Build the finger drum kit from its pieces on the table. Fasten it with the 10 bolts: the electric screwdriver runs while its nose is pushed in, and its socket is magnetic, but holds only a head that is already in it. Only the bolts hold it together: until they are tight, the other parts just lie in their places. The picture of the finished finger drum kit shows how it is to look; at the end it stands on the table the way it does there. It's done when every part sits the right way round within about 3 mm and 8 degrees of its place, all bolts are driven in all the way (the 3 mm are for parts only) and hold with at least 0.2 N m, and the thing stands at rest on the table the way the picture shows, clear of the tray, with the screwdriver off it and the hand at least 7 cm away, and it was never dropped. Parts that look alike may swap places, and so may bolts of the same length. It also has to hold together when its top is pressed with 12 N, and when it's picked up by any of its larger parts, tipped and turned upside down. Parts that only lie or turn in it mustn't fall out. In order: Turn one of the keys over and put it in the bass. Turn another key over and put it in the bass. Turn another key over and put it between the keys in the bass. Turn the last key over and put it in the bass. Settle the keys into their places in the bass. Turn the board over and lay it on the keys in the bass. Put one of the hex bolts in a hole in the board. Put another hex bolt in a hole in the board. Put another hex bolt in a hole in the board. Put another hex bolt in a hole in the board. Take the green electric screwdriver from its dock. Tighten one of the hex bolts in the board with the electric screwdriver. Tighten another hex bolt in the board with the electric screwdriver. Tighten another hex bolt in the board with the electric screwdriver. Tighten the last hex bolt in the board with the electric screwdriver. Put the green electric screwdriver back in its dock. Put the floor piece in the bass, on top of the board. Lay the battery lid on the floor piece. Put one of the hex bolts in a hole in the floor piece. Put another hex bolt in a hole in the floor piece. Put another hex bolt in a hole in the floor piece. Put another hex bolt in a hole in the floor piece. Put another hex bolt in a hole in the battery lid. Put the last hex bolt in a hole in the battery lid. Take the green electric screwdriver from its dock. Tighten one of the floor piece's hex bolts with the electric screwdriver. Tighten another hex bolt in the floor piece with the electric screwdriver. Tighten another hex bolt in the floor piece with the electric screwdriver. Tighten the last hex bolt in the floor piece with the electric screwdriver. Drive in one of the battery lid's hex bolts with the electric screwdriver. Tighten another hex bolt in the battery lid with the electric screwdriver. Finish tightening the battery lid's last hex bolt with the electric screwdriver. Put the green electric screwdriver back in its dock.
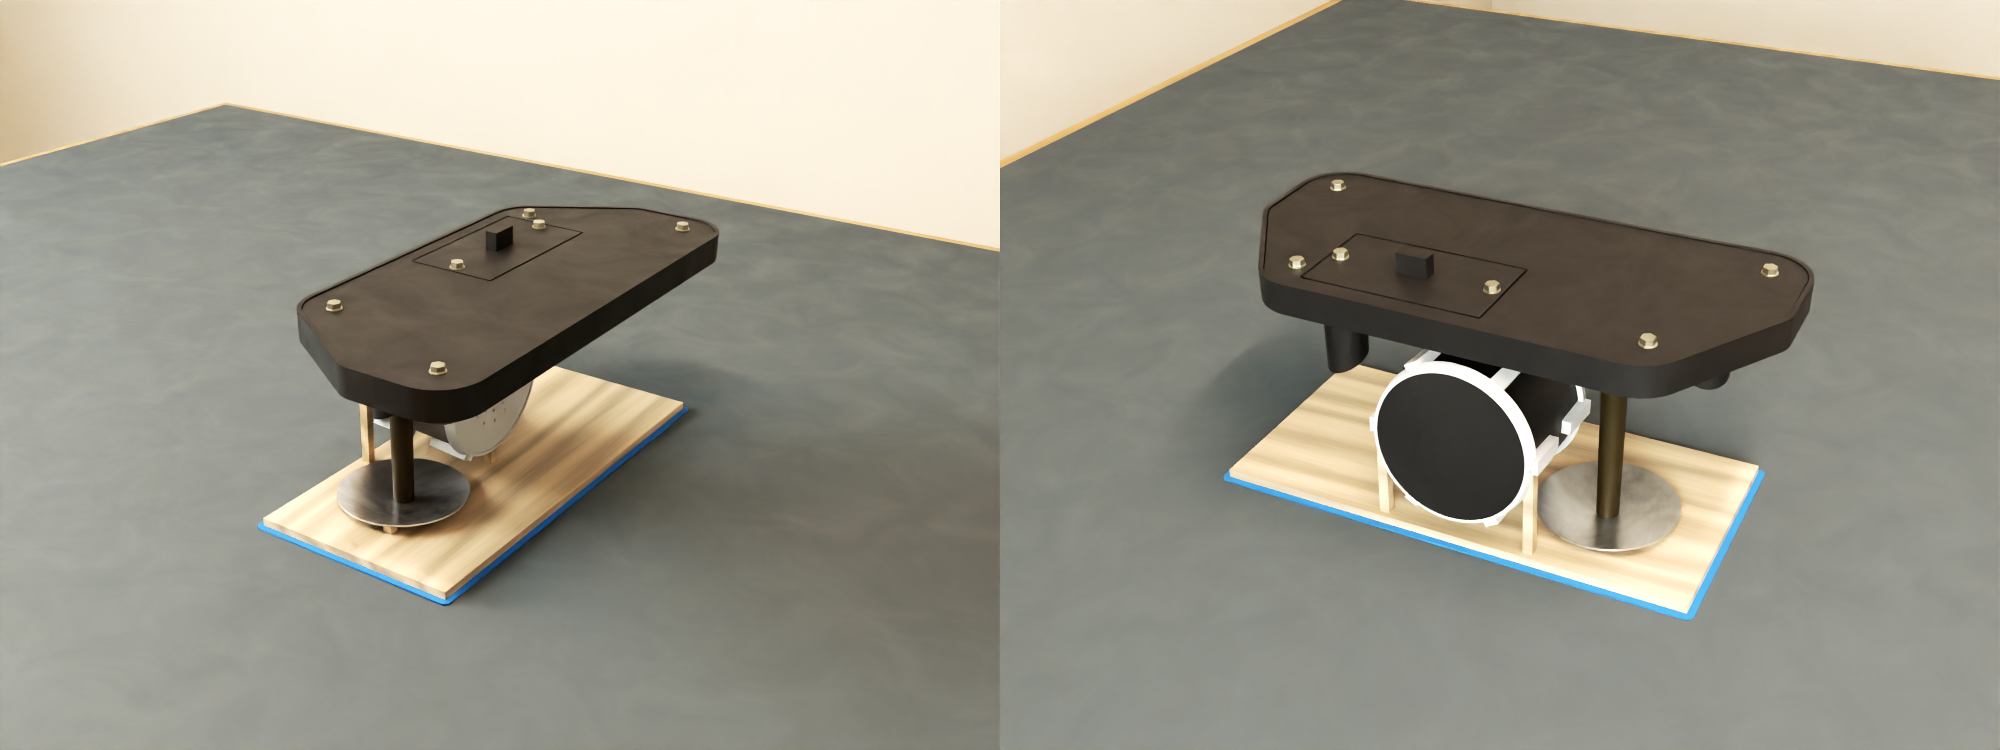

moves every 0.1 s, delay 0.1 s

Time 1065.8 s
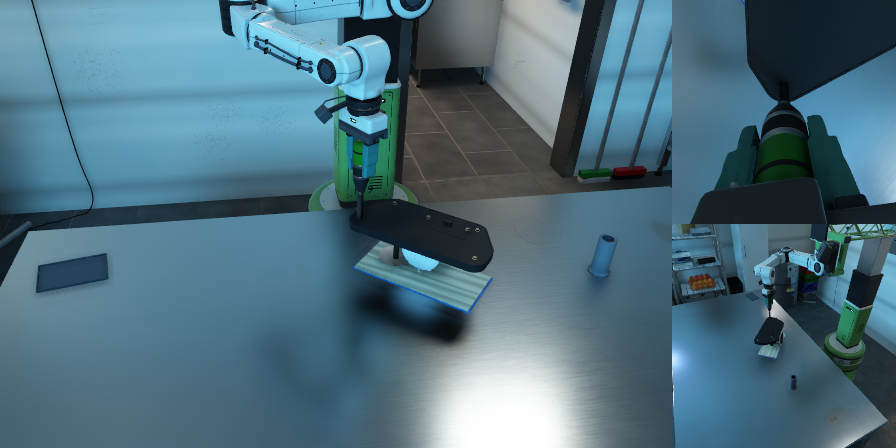C533 R516649523500600500560500420036e454583577

hold
hold
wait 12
R500502500
R500497500
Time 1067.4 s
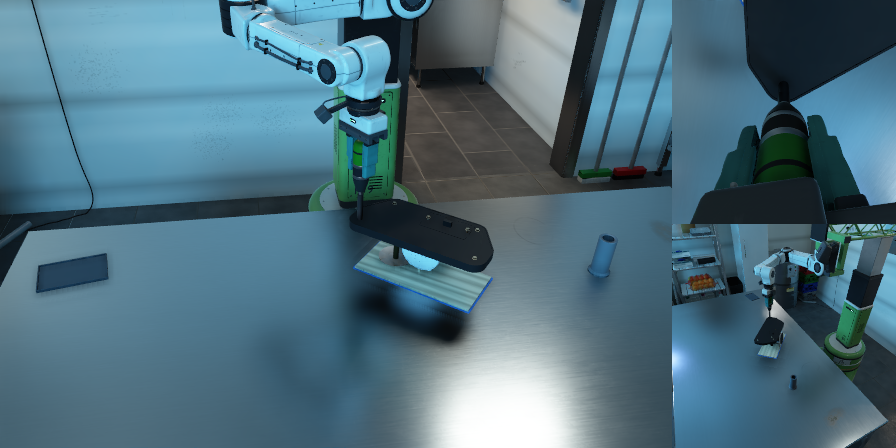C533 R516649523500600500560500420036e454583577

R501491500
R504484500
R510477500
R522477501
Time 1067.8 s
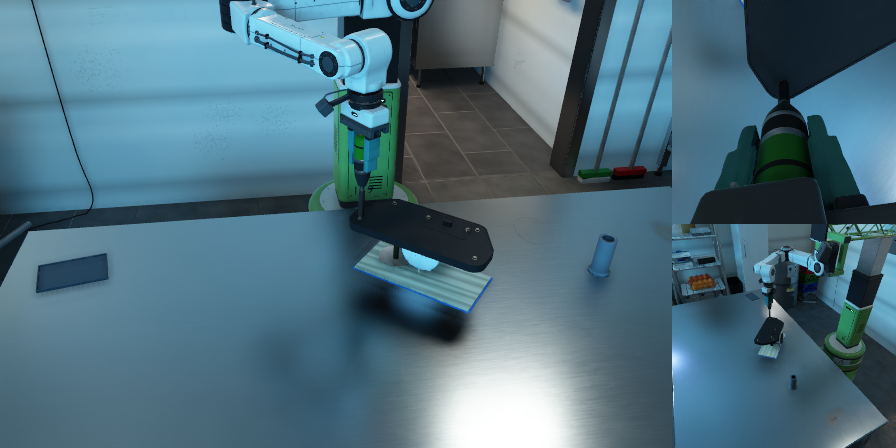C533 R519642523500600500560500420036e455579576

R535482501
R545487500
R548491501
R547495502
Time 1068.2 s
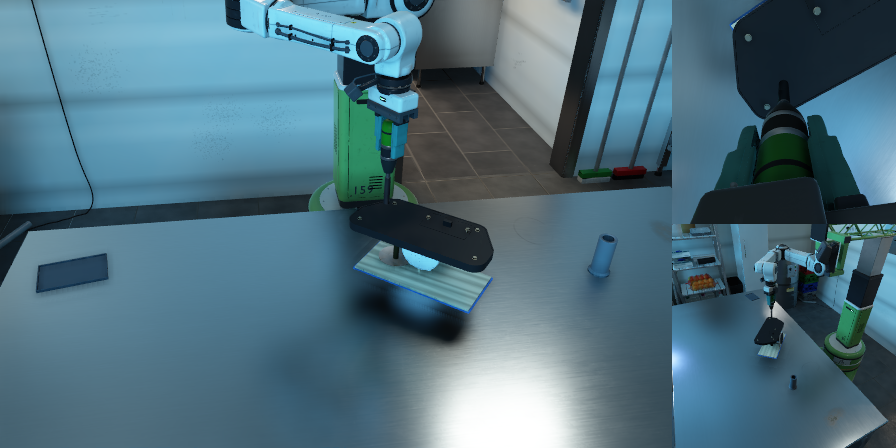C533 R538637523500600500560500420036e462576561

R543498501
R536500500e523505469
R528502500
R519503500
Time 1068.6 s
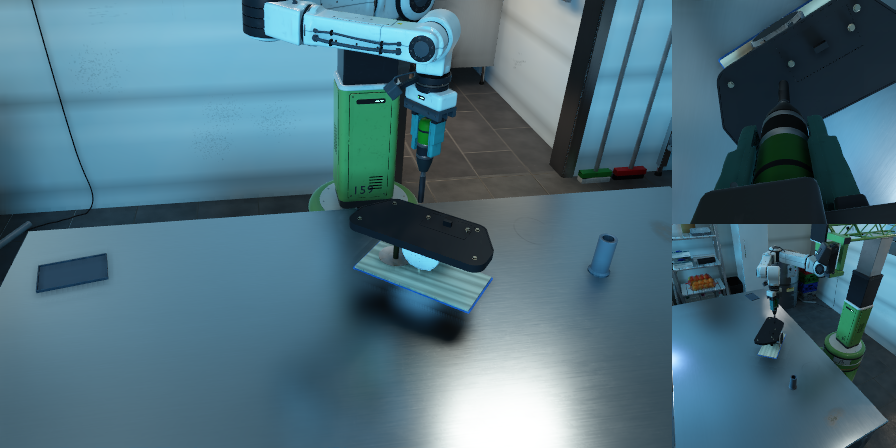C533 R551638524500600500560500420036e472577547

R511504500
R505504500
hold
hold
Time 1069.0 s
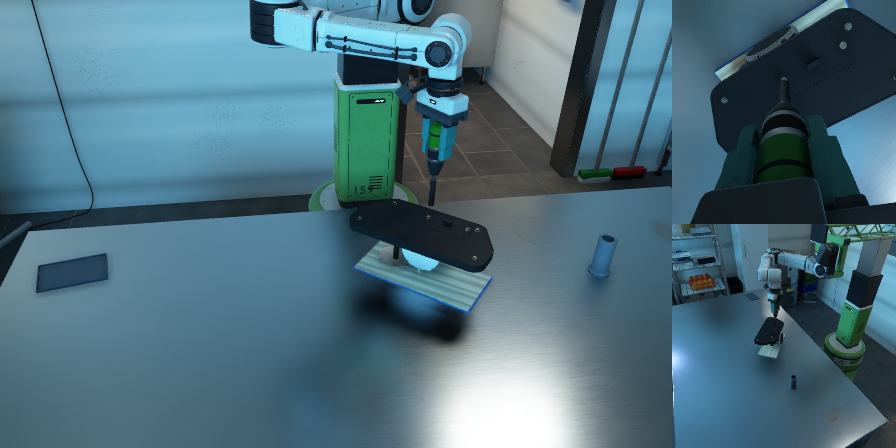C533 R554639523500600500560500420036e474578544

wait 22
R499502500
R498506499
R497509499
R498510499
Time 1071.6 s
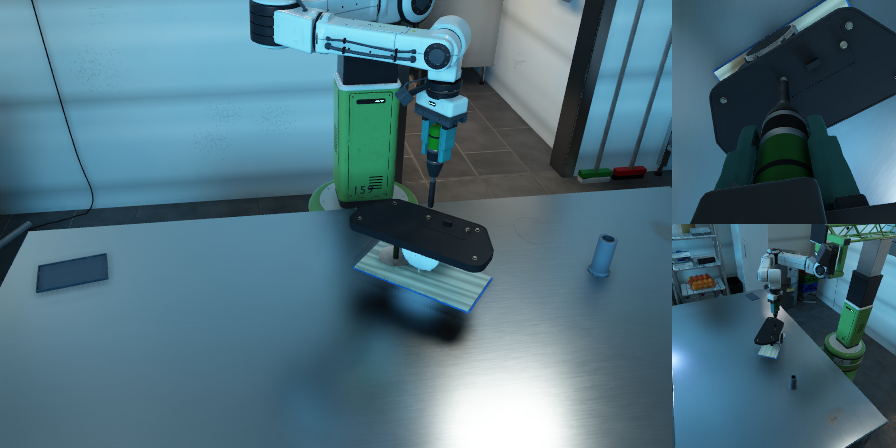C533 R554641523500600500560500420036e474579545

R499509500
R500507500
R500504500
hold
